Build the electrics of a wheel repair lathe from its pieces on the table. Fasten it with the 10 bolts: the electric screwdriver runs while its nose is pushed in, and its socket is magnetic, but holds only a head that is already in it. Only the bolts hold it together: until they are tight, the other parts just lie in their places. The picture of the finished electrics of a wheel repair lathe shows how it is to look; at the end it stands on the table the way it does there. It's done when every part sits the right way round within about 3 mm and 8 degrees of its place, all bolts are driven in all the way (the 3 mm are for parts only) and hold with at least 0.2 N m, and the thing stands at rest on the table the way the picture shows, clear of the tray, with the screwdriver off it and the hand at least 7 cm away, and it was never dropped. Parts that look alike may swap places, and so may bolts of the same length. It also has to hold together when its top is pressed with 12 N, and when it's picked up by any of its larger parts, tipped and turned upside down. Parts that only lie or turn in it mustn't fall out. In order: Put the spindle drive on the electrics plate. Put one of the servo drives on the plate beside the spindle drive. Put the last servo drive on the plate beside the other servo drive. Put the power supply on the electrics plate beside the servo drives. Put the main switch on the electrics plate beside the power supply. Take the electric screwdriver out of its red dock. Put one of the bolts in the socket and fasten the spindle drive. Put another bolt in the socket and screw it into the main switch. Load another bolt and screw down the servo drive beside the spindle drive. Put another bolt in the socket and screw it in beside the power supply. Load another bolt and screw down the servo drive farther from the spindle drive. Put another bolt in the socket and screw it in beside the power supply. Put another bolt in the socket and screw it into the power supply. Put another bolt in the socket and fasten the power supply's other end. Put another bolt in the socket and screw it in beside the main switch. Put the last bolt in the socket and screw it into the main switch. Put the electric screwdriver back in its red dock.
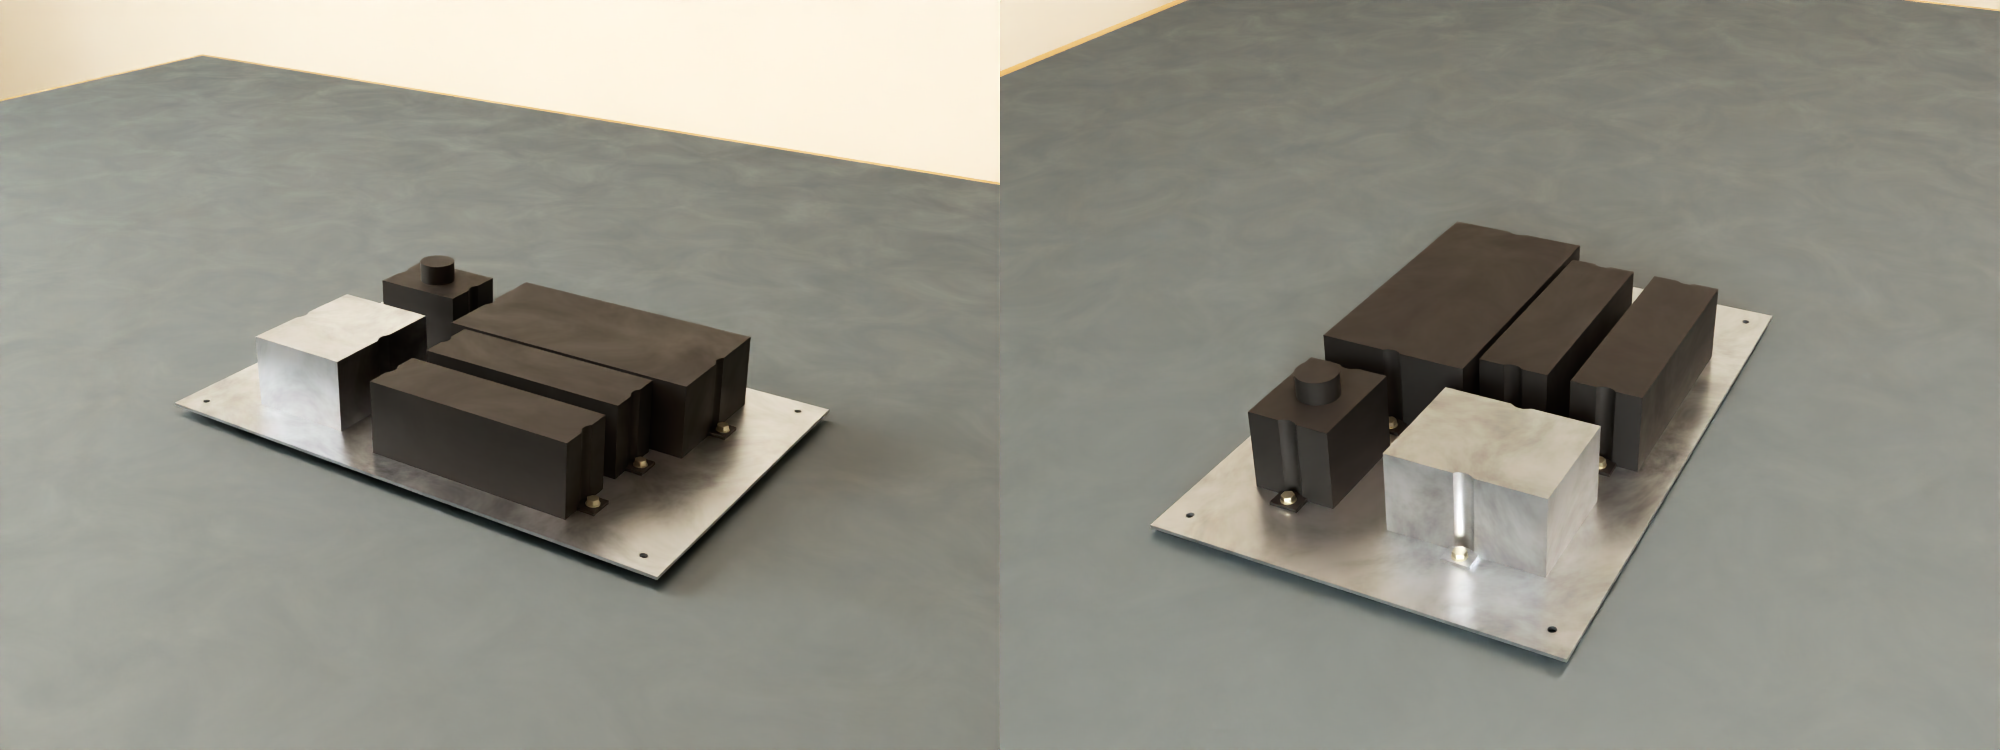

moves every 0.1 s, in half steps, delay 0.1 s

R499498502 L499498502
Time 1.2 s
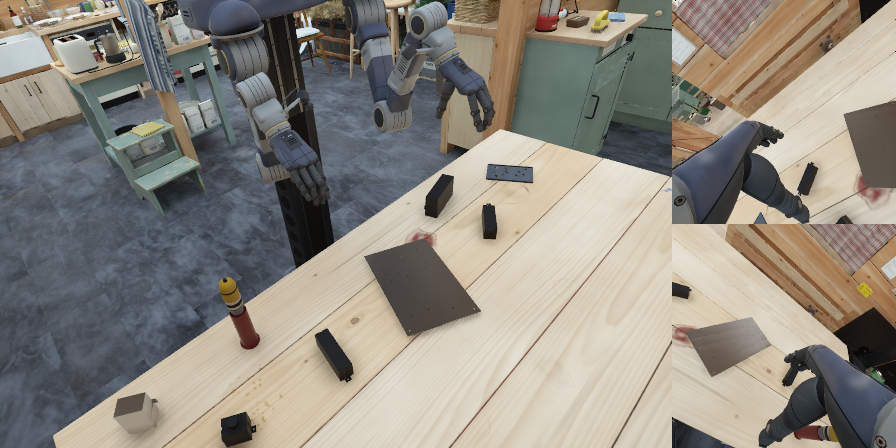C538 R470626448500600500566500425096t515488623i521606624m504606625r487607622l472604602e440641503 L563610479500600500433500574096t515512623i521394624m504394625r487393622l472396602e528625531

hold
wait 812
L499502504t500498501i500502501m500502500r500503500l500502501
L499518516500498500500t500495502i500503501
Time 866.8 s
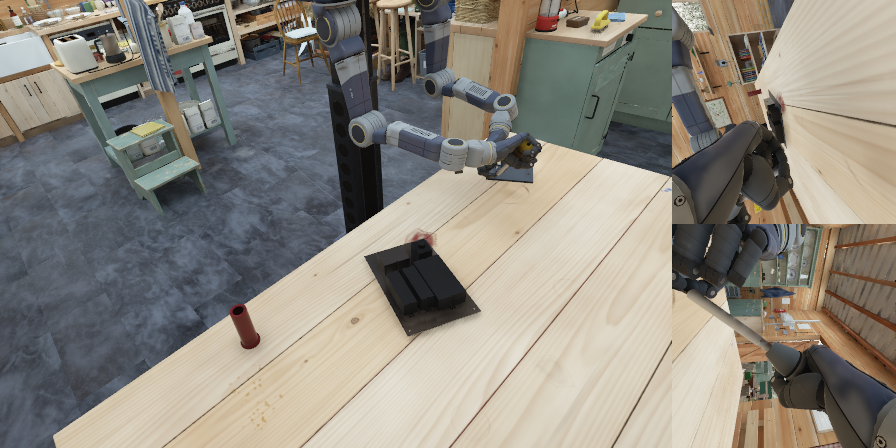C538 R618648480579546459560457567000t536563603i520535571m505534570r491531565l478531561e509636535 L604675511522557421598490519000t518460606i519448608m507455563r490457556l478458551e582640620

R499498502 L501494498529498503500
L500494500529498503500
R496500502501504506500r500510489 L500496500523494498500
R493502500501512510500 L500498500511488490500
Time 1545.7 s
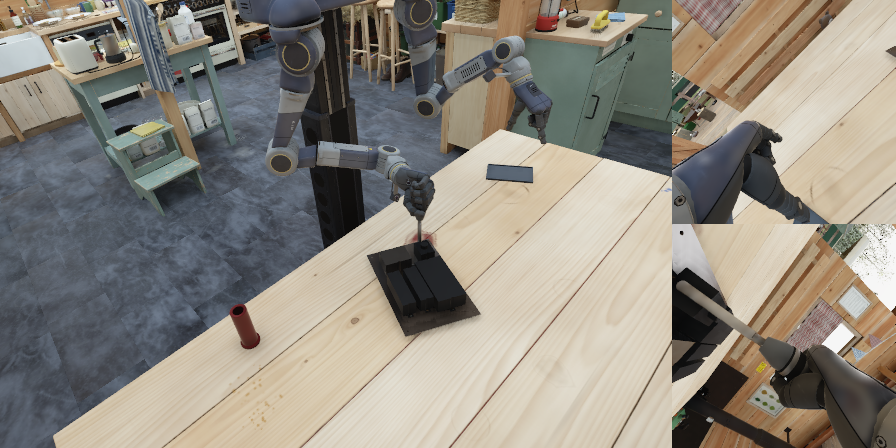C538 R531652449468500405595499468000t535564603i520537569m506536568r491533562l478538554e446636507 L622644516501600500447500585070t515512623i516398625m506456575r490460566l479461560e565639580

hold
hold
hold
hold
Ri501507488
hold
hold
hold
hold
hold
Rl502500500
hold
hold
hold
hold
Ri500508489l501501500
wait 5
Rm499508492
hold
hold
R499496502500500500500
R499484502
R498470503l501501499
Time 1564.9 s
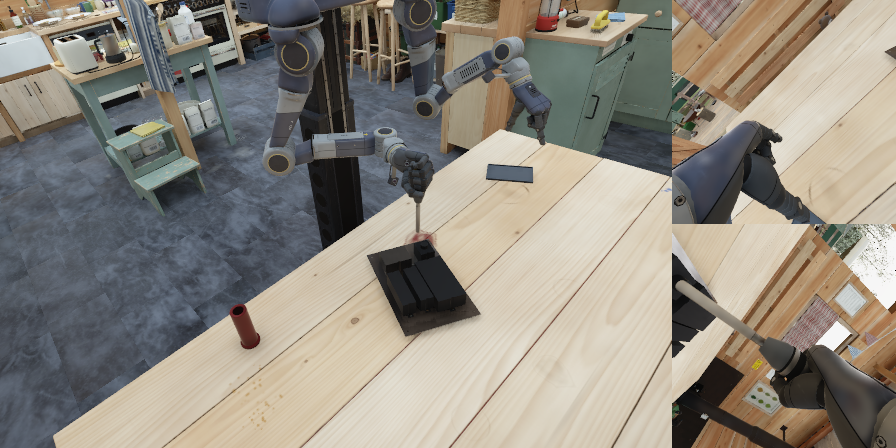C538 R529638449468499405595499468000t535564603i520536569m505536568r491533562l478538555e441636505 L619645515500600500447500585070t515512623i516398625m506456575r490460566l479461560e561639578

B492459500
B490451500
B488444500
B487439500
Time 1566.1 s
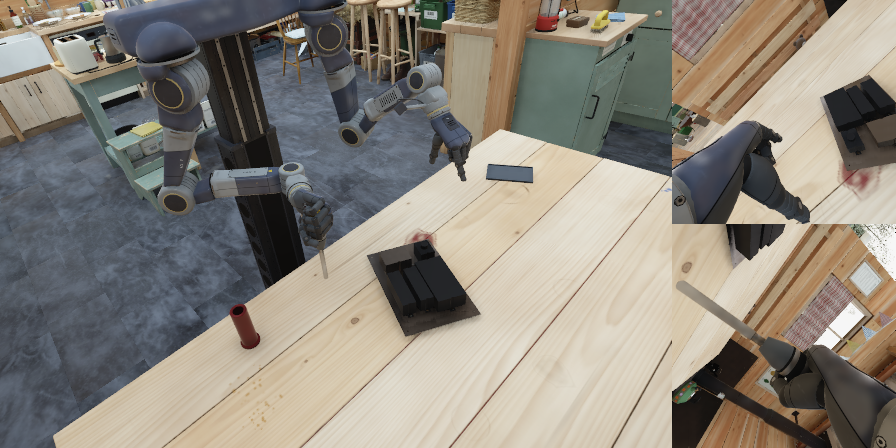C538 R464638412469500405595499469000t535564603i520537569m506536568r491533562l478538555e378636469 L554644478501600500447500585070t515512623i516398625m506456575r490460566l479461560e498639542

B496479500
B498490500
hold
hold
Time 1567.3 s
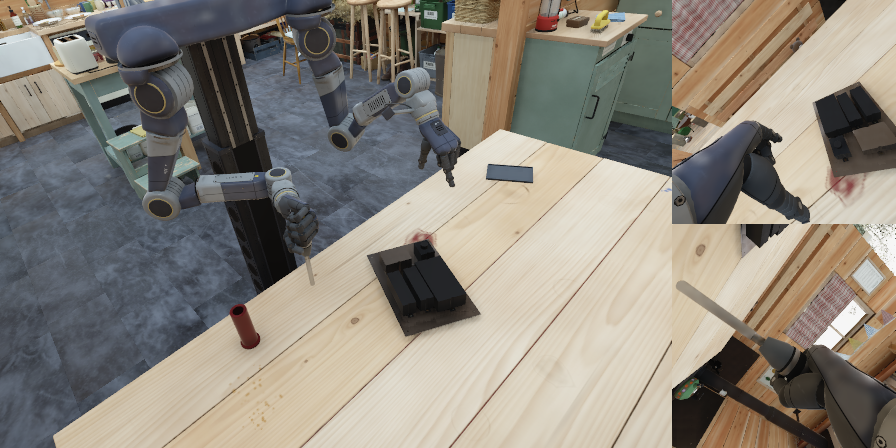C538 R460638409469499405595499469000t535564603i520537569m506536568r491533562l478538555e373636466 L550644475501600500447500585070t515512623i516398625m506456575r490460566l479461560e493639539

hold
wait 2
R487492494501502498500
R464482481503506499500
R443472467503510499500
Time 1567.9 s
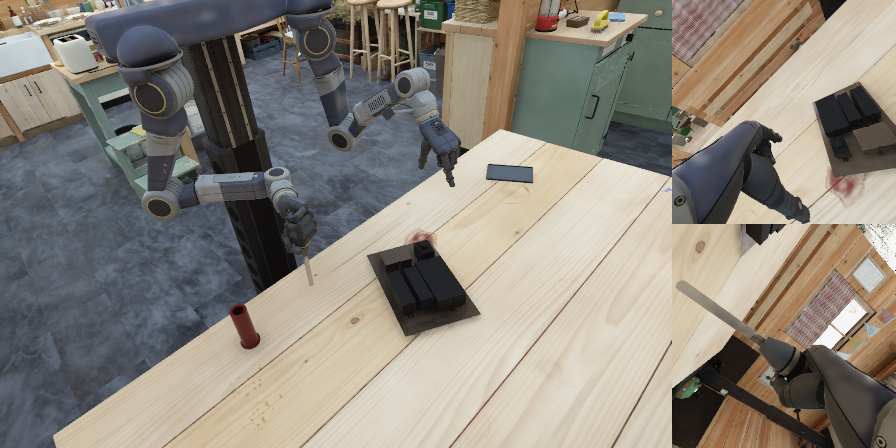C538 R456636407467500406594499467000t535564603i520537569m506536568r491533562l478538555e371635467 L550644475501600500447500585070t515512623i516398625m506456575r490460566l479461560e493639539

R426462459503514499500
R421458456504514498500
R421458456504514498500l501500499
R423460457504514501500
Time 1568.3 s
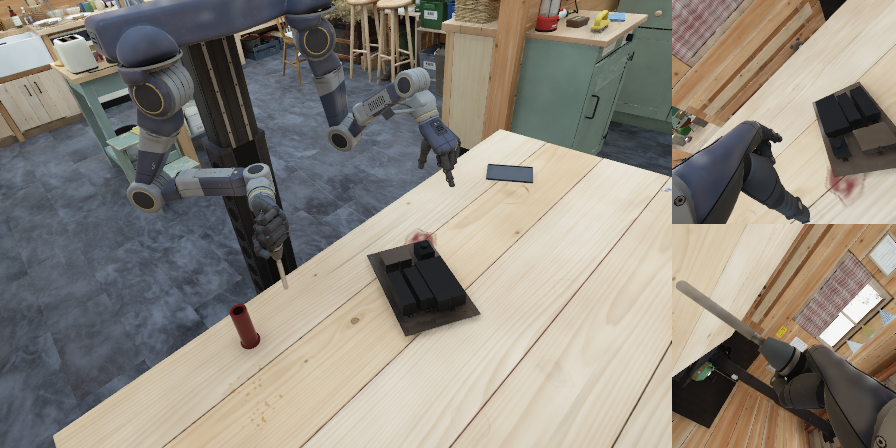C538 R440628398457502410590499457000t535564603i520537569m506536568r491533562l478537554e362630471 L550644475501600500447500585070t515512623i516398625m506456575r490460566l479461560e492639539

R423460457504514501500
R427462462503514499500l501501500
R437466468503512499500
R450474474503508499500
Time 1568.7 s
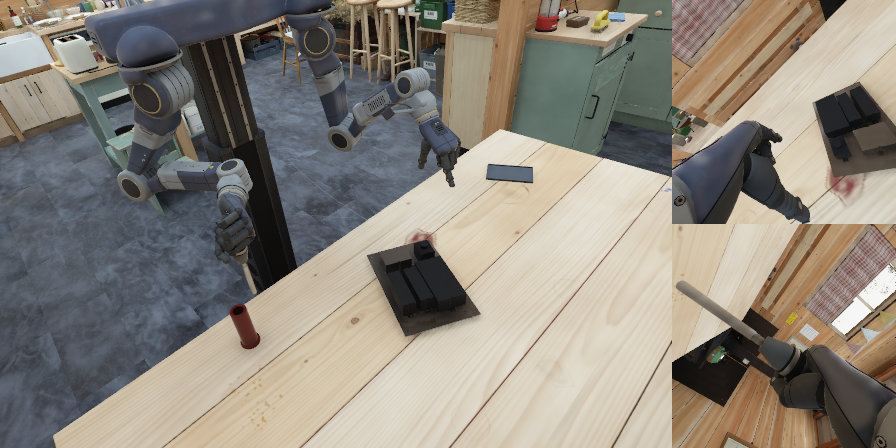C538 R424620389448504414586501448000t535564603i520537569m506536568r491533562l478538554e358626477 L550644475501600500447500585070t515512623i516398625m506456575r490460566l479461560e493639539

R464482481501506498500
R474488488500504500500
R481490492500504500500
R488492497
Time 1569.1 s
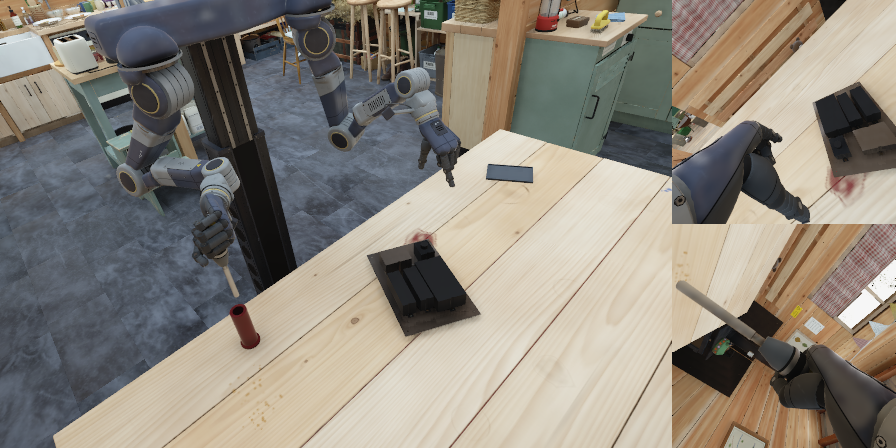C538 R418618386445504416584501445000t535564603i520537569m506536568r491533562l478538554e357625480 L550644475501600500447500585070t515512623i516398625m506456575r490460566l479461560e493639539

R493494500
hold
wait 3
Rm499508492
hold
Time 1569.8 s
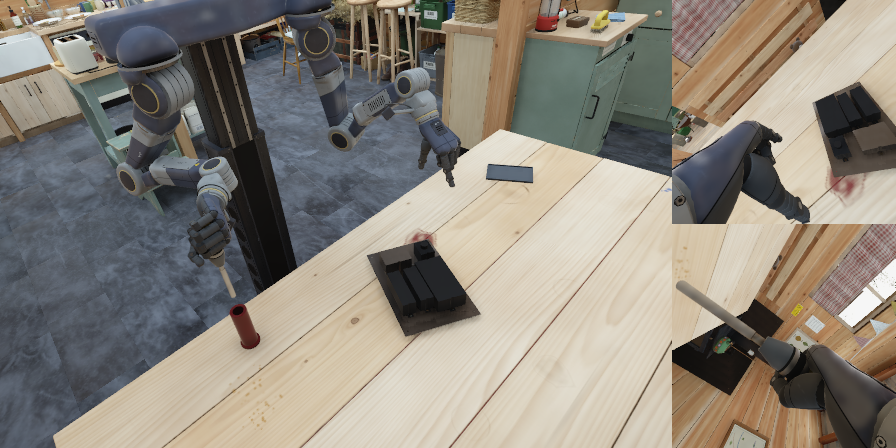C538 R417617385445504417584501445000t535564603i520537569m505536568r491533562l478538554e357624480 L550644475501600500447500585070t515512623i516398625m506456575r490460566l479461560e493639539

hold
Rr500508492
Rl502500500
hold
hold
Rm500508491
hold
hold
Rl501501500
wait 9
Rr500508493
hold
hold
R497504501
R497516501503500499500l501501500
R497526501
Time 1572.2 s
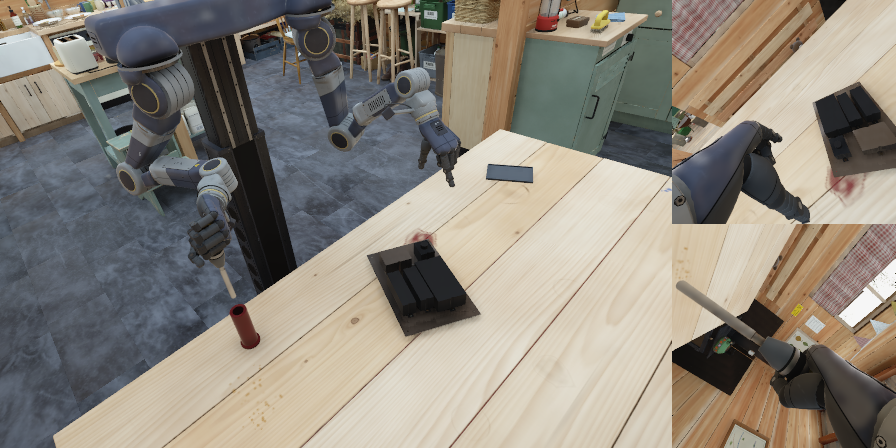C538 R417619385445504417584502445000t535564603i520537569m505536568r491533562l478538554e356624480 L550644475501600500447500585070t515512623i516398625m506456575r490460566l479461560e493639539

R499530502e494496494
R499532502
R498532503
R498530503
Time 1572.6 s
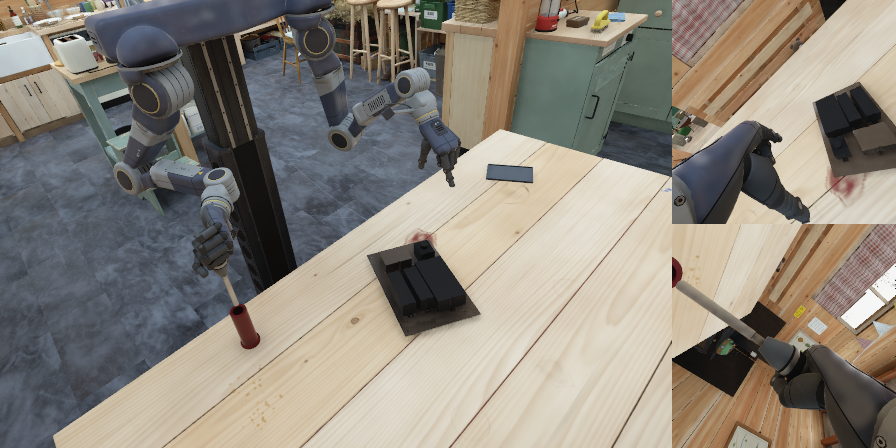C538 R417626385445505417584502445000t535564603i520537569m505536568r491534562l478538554e355623480 L550644475501600500447500585070t515512623i516398625m506456575r490460566l479461560e493639539

R496526502
R498532503
R498544503
R499554502
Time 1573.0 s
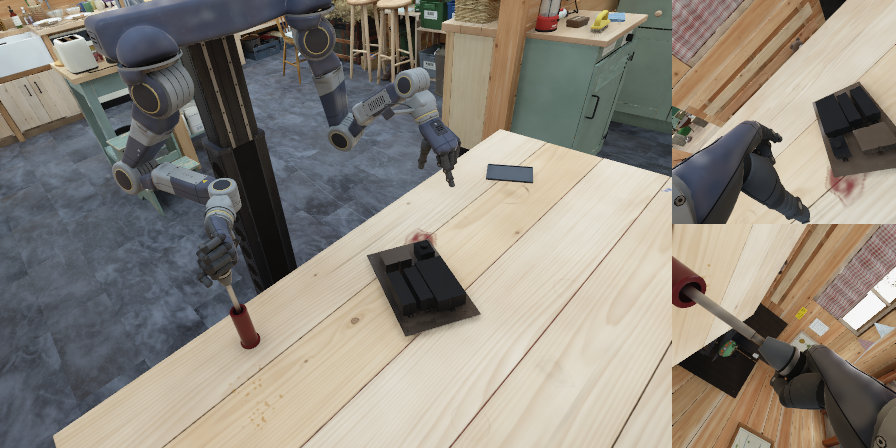C538 R417634385445504417584502445000t535564603i520537569m505536568r491534562l478538554e355623479 L550644475501600500447500585070t515512623i516398625m506456575r490460566l479461560e493639539

R497556501
R496550502
R498542503
R499532504i500507488
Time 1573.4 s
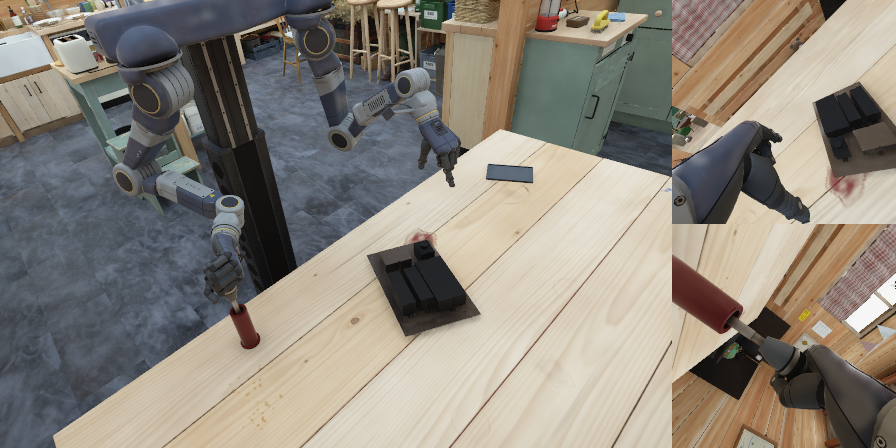C538 R416644385445504417584502445000t535564603i520537569m505536568r491534562l478538554e355624479 L550644475501600500447500585070t515512623i516398625m506456575r490460566l479461560e493639539

R499524504
R499516504
R499510502
R499506502
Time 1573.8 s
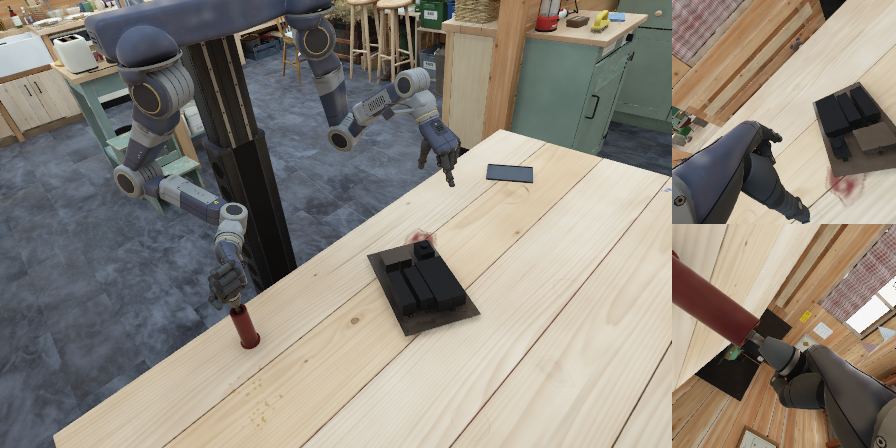C538 R417650386445504417584502445000t535564603i520537569m505536568r491533562l478538554e356625478 L550644475501600500447500585070t515512623i516398625m506456575r490460566l479461560e492639539

hold
R499500502
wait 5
Ri501508489
hold
hold
hold
Rl501500500
hold
hold
Rm499508490
hold
hold
hold
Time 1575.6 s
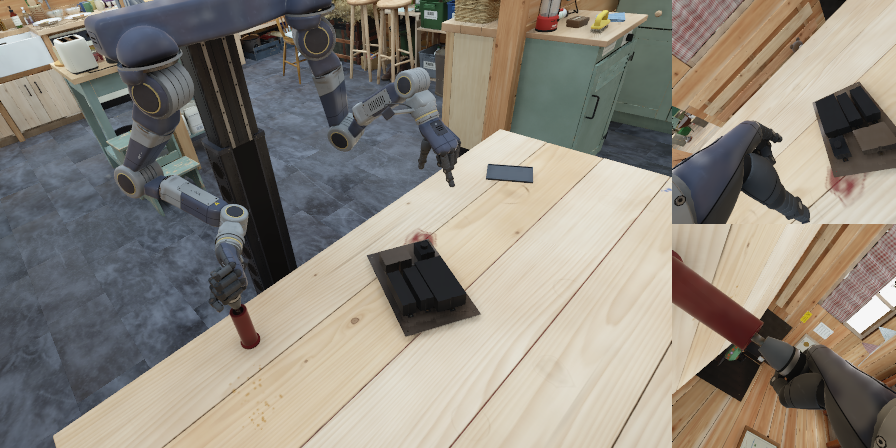C538 R416650386445504417584502445000t535564603i520537569m505536568r491533562l478537555e356625478 L550644475501600500447500585070t515512623i516398625m506456575r490460566l479461560e493639539

hold
hold
hold
Rm500508491
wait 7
R499500502
R498502499500502500500
R498504499
R500506500
R500508500
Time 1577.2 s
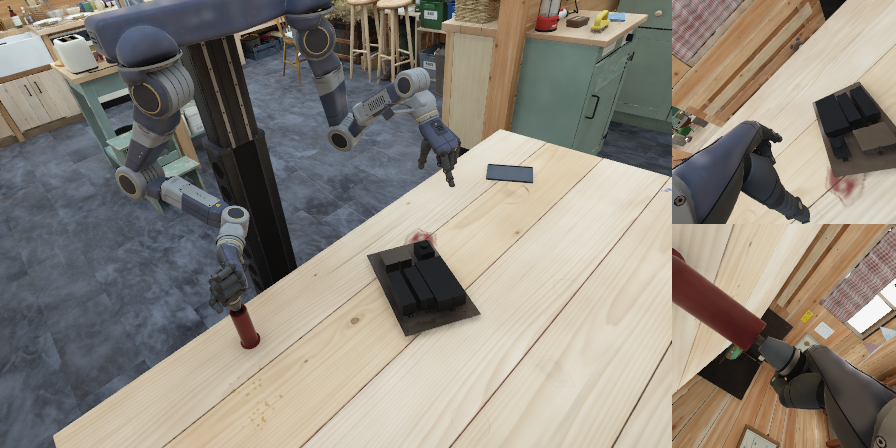C538 R416652385444504417583502444000t535564603i520537569m505536568r491533562l478537555e357625477 L550644475501600500447500585070t515512623i516398625m506456575r490460566l479461560e493639539

R500510500
R499510502r501508492l501501499
R499510502
R499510502
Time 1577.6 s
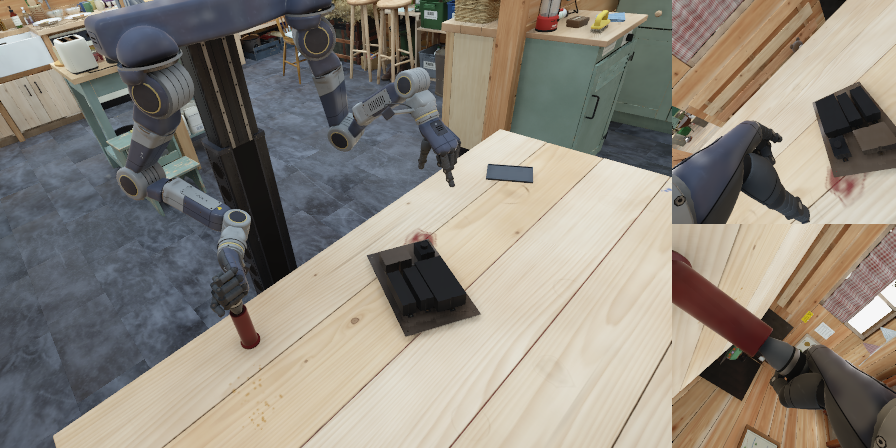C538 R417654385444504417583502444000t535564603i520537569m505536568r491533562l478538554e358626477 L550644475501600500447500585070t515512623i516398625m506456575r490460566l479461560e492639539

R499506502l501501500
R498502503
hold
R499500502r500509493
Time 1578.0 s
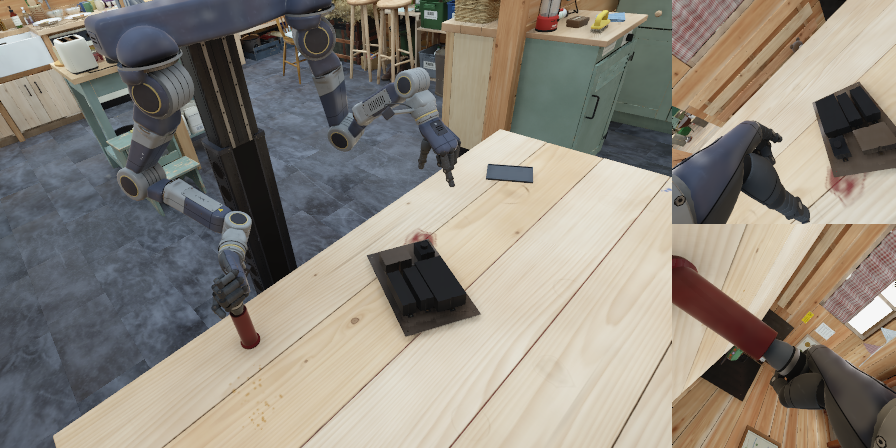C538 R417655385444504417583502444000t535564603i520537569m506536568r491533562l478538554e358626477 L550644475501600500447500585070t515512623i516398625m506456575r490460566l479461560e493639539

hold
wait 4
R497498501500502500500i500503497m500502498r500502499l501500500
Rt499496505i500499506m500503500
Rt499476518i501505534m500505519r500499507l502497505
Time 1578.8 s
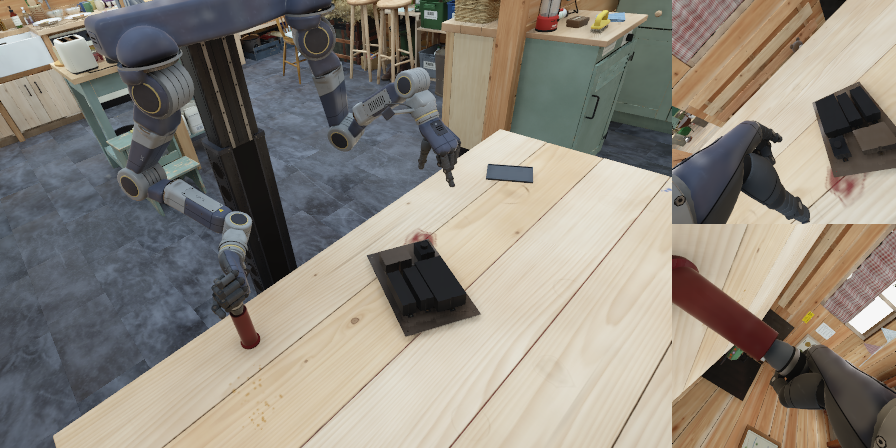C538 R417655385444504417583502444000t535562604i520536571m506535570r491533564l478537555e358626477 L550644475501600500447500585070t515512623i516398625m506456575r490460566l479461560e493639539

Rt493453523i502533554m499531547r498514541l501498527
Rt486442516i504569546m498562552r495550557l497521549
Rt487454505i500557522m499557534r495569546l493560544
Rt488468497i500535499m500541509r499555517l493566519
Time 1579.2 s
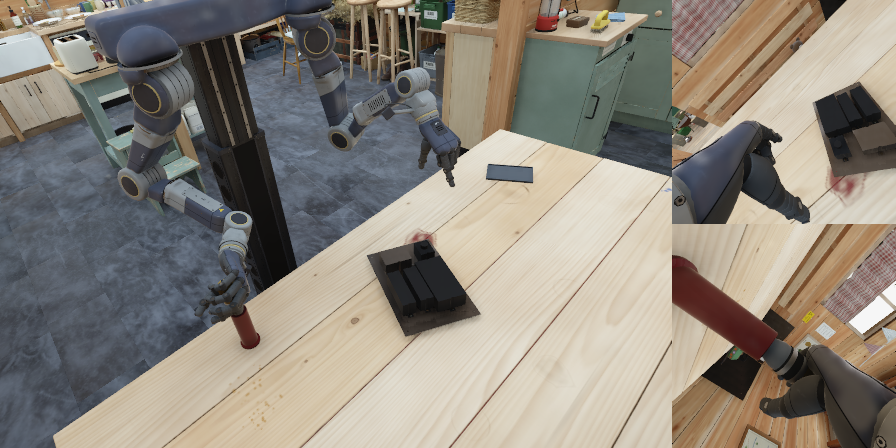C538 R417655385444504417583502444073t524504627i523595627m504588626r486576622l475558606e358626477 L550644475501600500447500585070t515512623i516398625m506456575r490460566l479461560e493639539

R499500502t491484496i498511497m500518500l497541499
Rm500509499r501512498l500517494
Ri500503499l501507497
R497500501r500505499
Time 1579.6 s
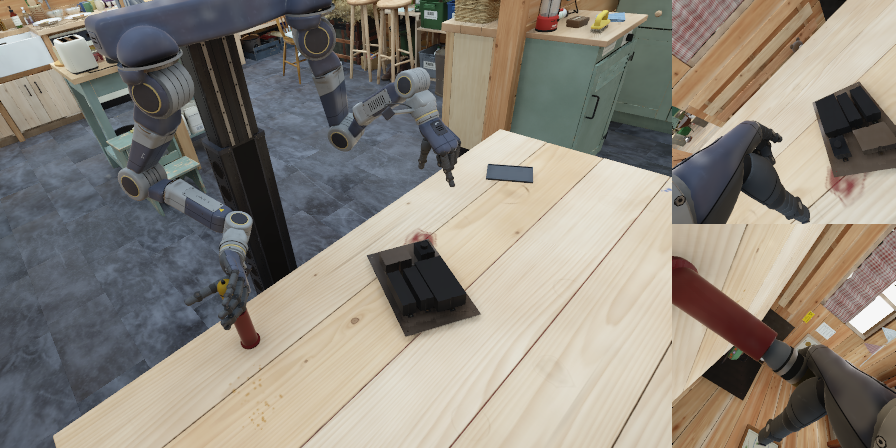C538 R417655385444504417583502444096t515488623i521605624m504606626r487605622l472603603e358626477 L550644475501600500447500585070t515512623i516398625m506456575r490460566l479461560e493639539

Rl500502499
hold
R501500506
R507498514
R515496524
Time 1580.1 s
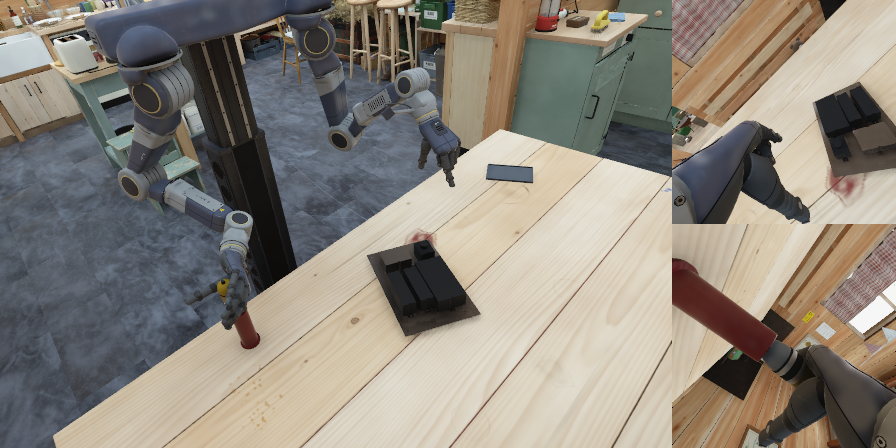C538 R417655386444504418583502444096t515488623i521606624m504606626r487607622l472605602e358626477 L550644475501600500447500585070t515512623i516398625m506456575r490460566l479461560e493639539

R520496535
R526496541
R530496546
R534496551
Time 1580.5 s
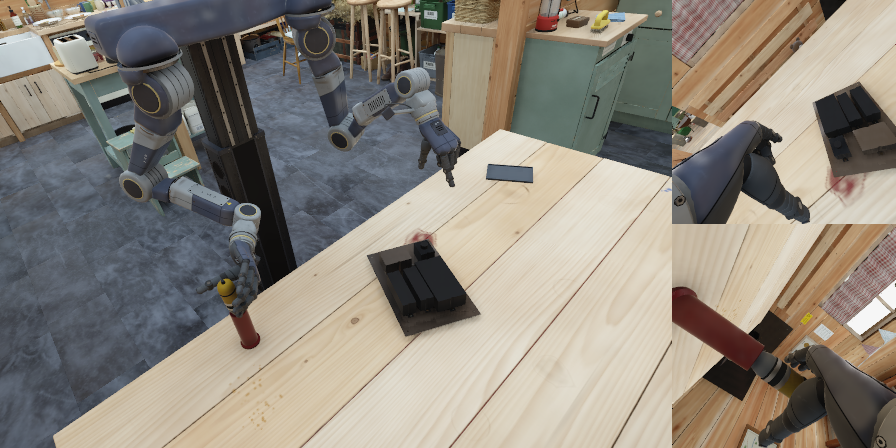C538 R423655395444504417583502444096t515488623i521606624m504606626r487607622l472605602e360627476 L550644475501600500447500585070t515512623i516398625m506456575r490460566l479461560e493639539

R535496556
R533496555
R530498549
R525498538
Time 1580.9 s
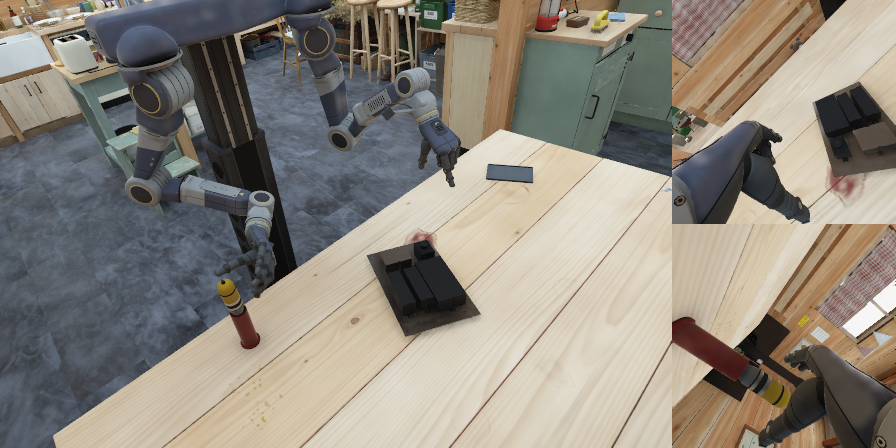C538 R431654406444504417583502444096t515488623i521606624m504606626r487607622l472605602e363630474 L550644475501600500447500585070t515512623i516398625m506456575r490460566l479461560e493639539

R517498528
R513498520
R507498514
R503500509
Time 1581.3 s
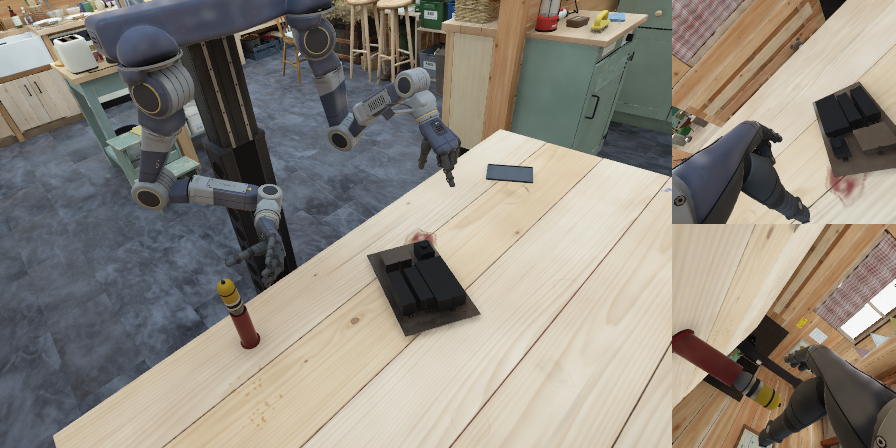C538 R434654411444504417583502444096t515488623i521606624m504606626r487607622l472605602e366632472 L550644475501600500447500585070t515512623i516398625m506456575r490460566l479461560e493639539

R503500507
R501498506
hold
hold
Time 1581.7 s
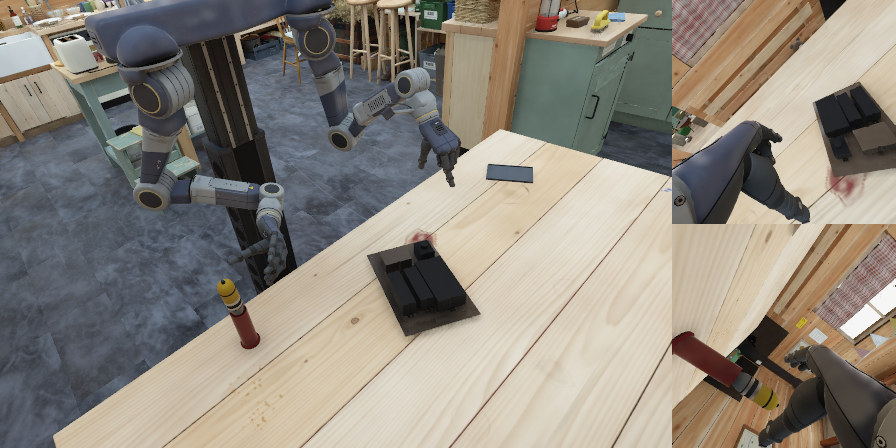C538 R435654412444504417583502444096t515488623i521606624m504606626r487607622l472605602e366632472 L550644475501600500447500585070t515512623i516398625m506456575r490460566l479461560e493639539

hold
hold
hold
hold
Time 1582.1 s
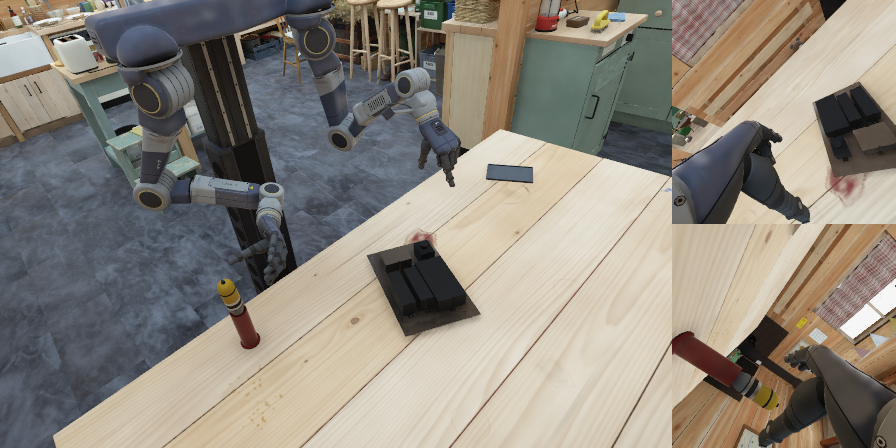C538 R435654412444504417583502444096t515488623i521606624m504606626r487607622l472605602e366632472 L550644475501600500447500585070t515512623i516398625m506456575r490460566l479461560e493639539

hold
hold
hold
hold
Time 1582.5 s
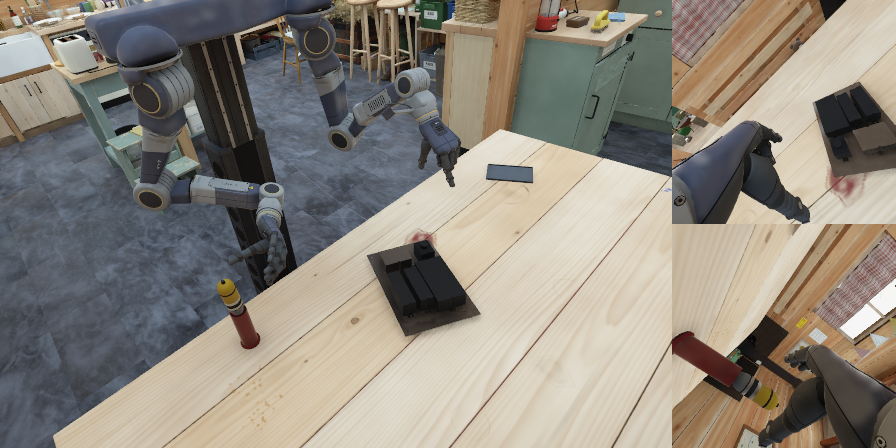C538 R435654412444504417583502444096t515488623i521606624m504606626r487607622l472605602e366632472 L550644475501600500447500585070t515512623i516398625m506456575r490460566l479461560e493639539

done
